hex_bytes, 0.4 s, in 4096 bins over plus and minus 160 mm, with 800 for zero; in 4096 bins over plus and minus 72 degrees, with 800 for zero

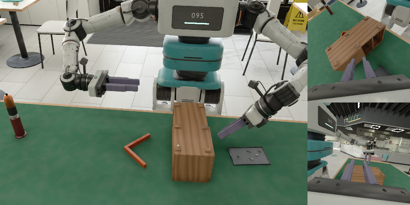R -62 546 900, 100 0 -10, -10 0 -100, 34. L 265 665 765, -58 79 20, 54 19 82, 30. Base. Camera 813, 1 57 82, 100 -1 0

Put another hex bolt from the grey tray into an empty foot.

800800800800800800BCB5A4AC68A96FF63A931C40800800800
